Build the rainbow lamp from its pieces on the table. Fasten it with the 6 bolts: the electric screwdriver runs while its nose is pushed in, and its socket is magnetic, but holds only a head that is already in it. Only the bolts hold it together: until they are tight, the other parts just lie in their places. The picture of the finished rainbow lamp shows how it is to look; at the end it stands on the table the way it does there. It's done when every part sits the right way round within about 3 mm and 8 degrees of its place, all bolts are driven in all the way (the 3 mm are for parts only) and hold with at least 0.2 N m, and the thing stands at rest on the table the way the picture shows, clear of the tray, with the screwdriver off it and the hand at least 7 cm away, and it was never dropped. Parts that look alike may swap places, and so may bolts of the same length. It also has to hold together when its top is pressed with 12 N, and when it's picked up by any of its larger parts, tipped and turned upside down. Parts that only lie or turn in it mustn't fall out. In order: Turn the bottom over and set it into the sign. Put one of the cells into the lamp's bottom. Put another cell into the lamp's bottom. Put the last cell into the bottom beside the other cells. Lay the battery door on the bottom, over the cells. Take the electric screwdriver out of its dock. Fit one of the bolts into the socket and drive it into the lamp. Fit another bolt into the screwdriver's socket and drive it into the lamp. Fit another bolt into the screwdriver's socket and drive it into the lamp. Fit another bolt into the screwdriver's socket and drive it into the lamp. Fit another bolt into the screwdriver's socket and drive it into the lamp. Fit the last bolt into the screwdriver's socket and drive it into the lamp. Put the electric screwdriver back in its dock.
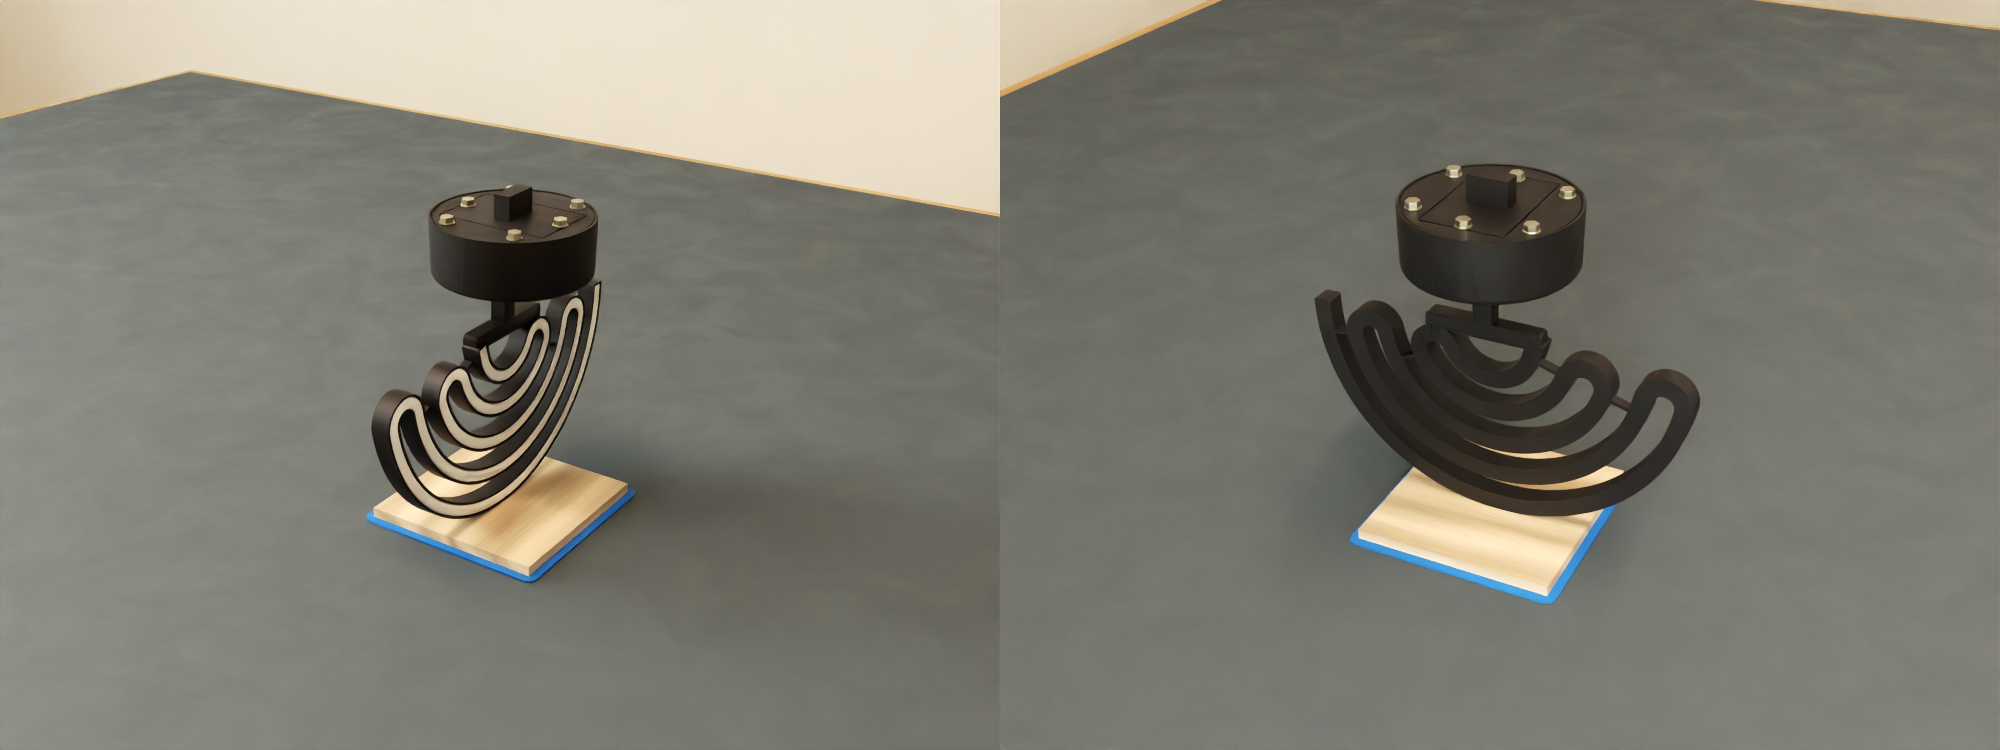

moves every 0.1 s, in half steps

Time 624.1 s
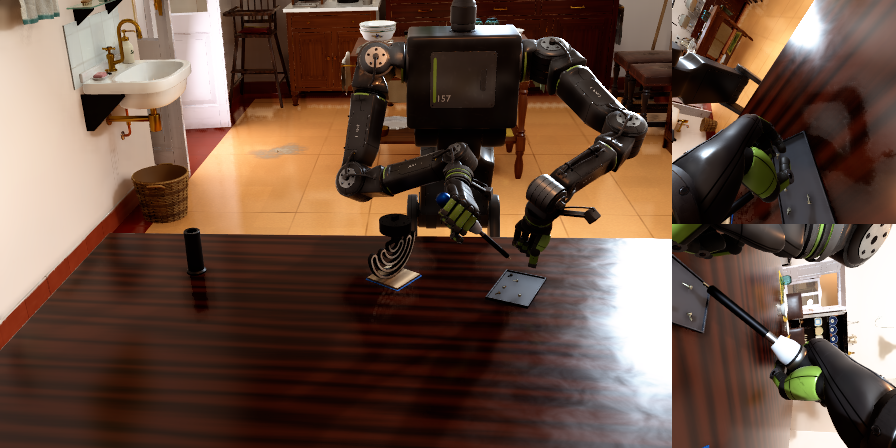C523 R553669615445569453546478414000t535562603i520536569m505535569r491531566l479530564e506664696 L603695627479597490474485405000t517464606i519442608m507456574r490460566l478461560e656627656

R493430437500464517500e462446442
R493426437499462519500m500510487l499509483
R493424439501462520500
R494424442500460522500
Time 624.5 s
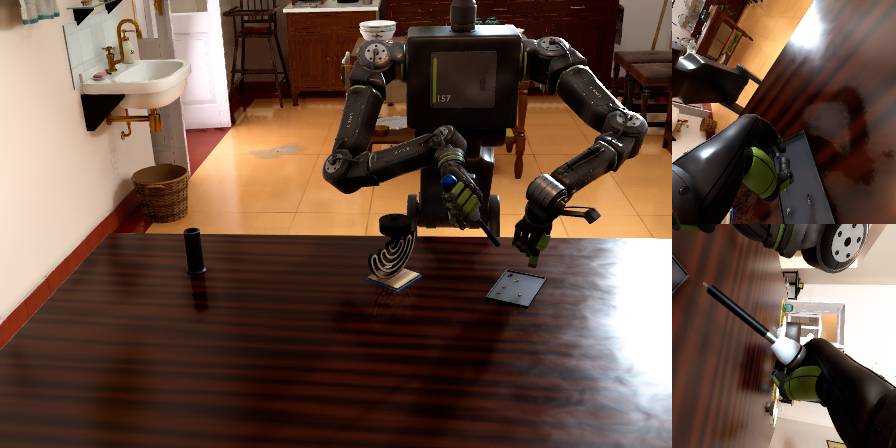C523 R552654600449560438571488430000t535562603i520536569m505535569r491531566l479529564e498651684 L603694627479597490474485405000t517464606i519442608m507456574r490460566l478461560e656627656

R491426450498458523500
R487430459498458523500
R479432474496456524500r499509486
R474438492494454523500
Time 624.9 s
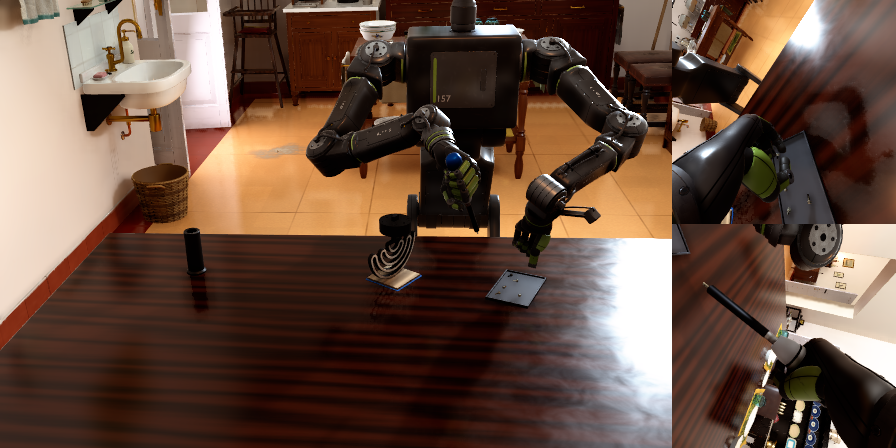C523 R550638590461550422590503457000t535562603i520536569m505535569r491531566l479529564e488637677 L603695627479597490474485405000t517464606i519442608m507456574r490460566l478461560e656627656

R471446514492454521500
R468456536491456520500
R470466557489458519500t499503498
R472476575488462514500
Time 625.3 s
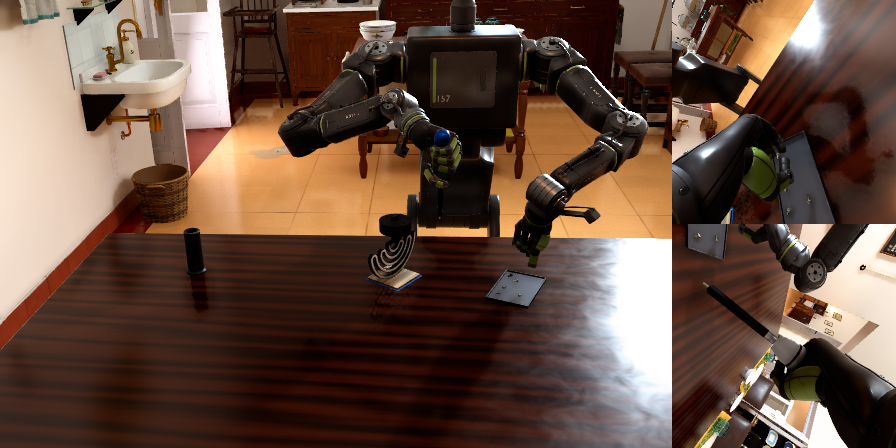C523 R544628596483538409598517488000t535562603i520536570m505535569r491531566l479529563e472626683 L603694627479597490474485405000t517464606i519442608m507456574r490460566l478461560e656627656

R475486588488466511500l500510484
R479496590487472508500
R486504583489478505500
R494508569493484503500
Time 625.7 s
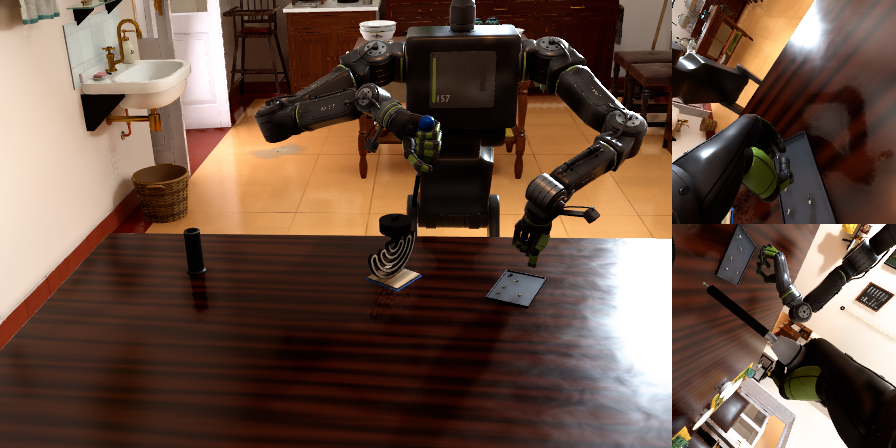C523 R540626614501527404597523508000t535563603i520536570m505535569r491531566l479529563e457623699 L603694627479597490474485405000t517464606i519442608m507456574r490460566l478461560e656627656

R496512551494488501500
R499516533497492500500
R501514520
R501510508
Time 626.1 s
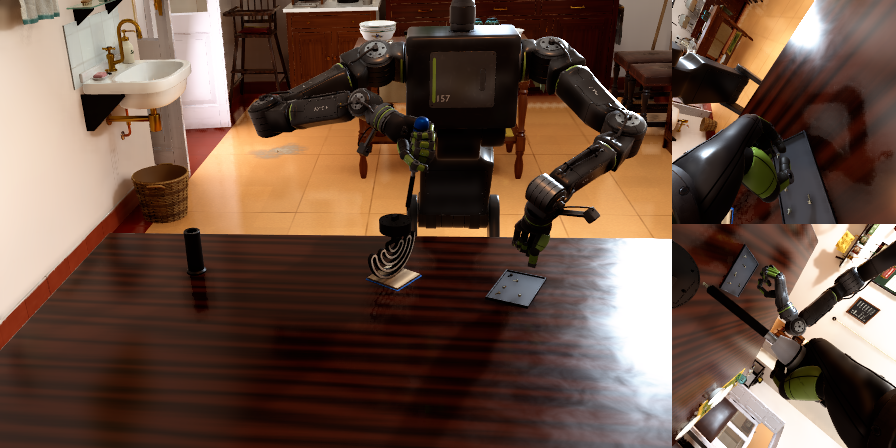C523 R540629622507523403596524513000t535563603i520536570m505535569r491531566l479529563e453622706 L603694627480597490474485405000t517464606i519442608m507456574r490460566l478461560e656627656

R500506503
hold
Rm501510487
hold
hold
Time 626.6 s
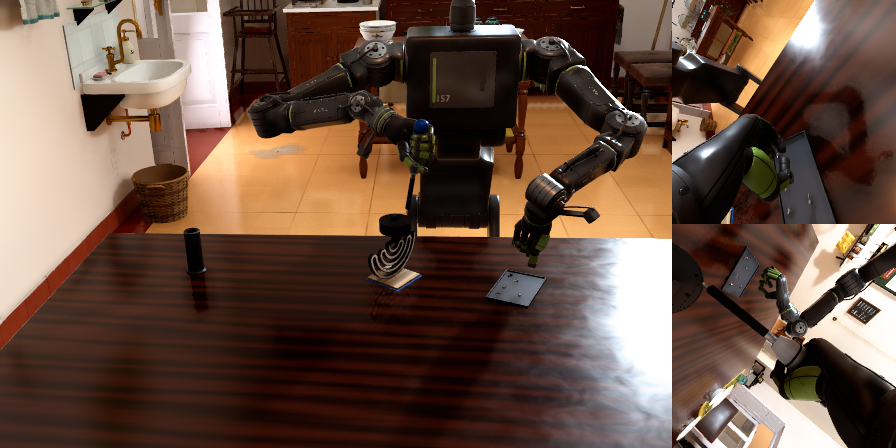C523 R540630622507524403596524513000t535563603i520536570m506535569r491531566l479529563e453623707 L603694627479597490474485405000t517464606i519442608m507456574r490460566l478461560e656627656

Rl499510485
hold
Rm500510487
hold
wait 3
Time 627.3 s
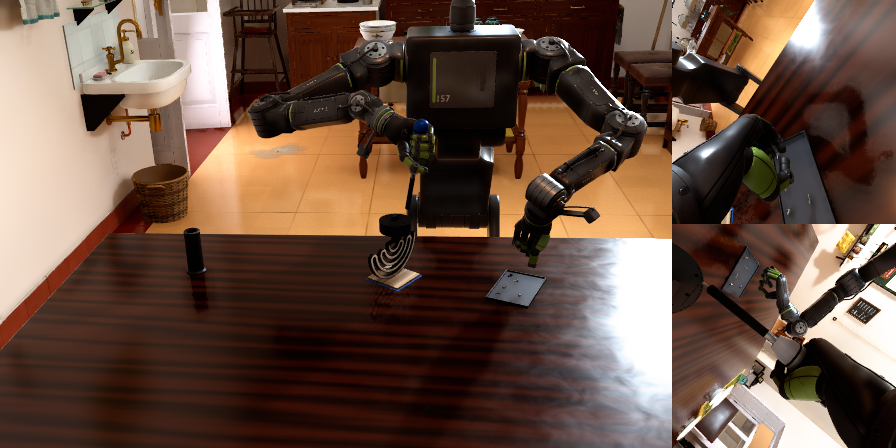C523 R540630622507524403596524513000t535563603i520536570m506535569r491531566l479529563e453623707 L603694627479597490474485405000t517464606i519442608m507456574r490460566l478461560e656627656

hold
Rm499510487l500510485
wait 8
Rm500510487
hold
hold
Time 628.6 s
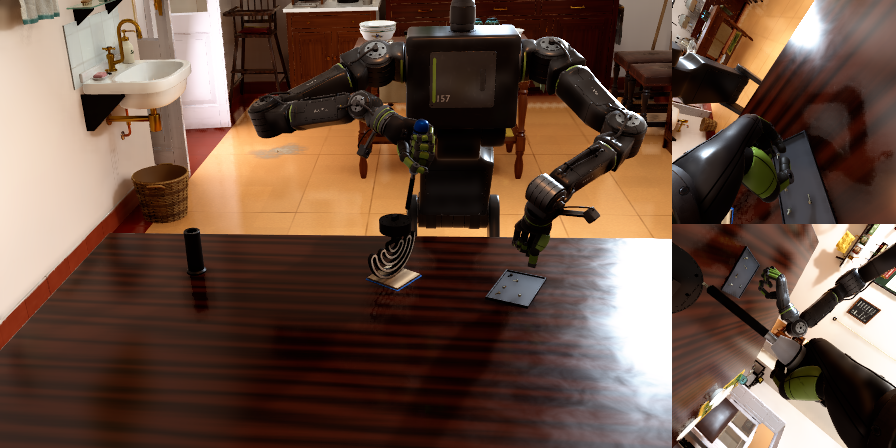C523 R540630622507524403596524513000t535563603i520536570m505535569r491531566l479529563e453623707 L603694627479597490474485405000t517464606i519442608m507456574r490460566l478461560e656627656

Rl499510486
hold
Ri501508488
hold
hold
Rm501510488
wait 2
Rr500509486l499509485
Rm500510487
hold
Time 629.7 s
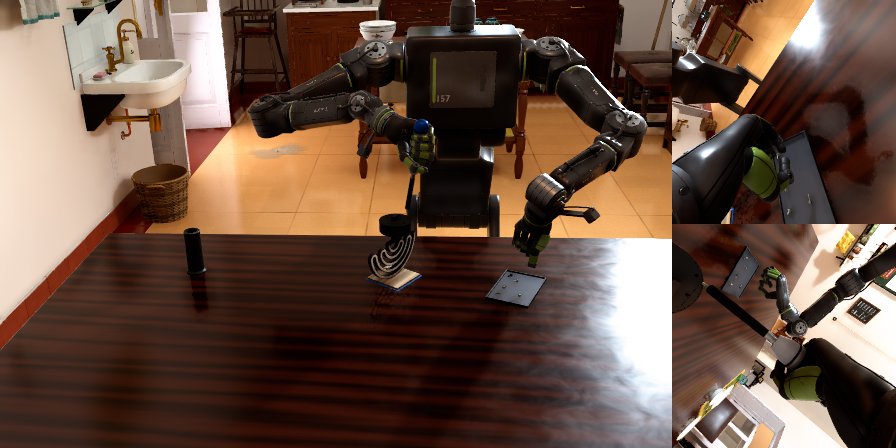C523 R540630622507524403596524513000t535563603i520536569m506535569r491531566l479530564e453623707 L603694627479597490474485405000t517464606i519442608m507456574r490460566l478461560e656627656

hold
Rl500509484
Rr499509486
hold
hold
hold
Rm499510487
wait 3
Rl499509484
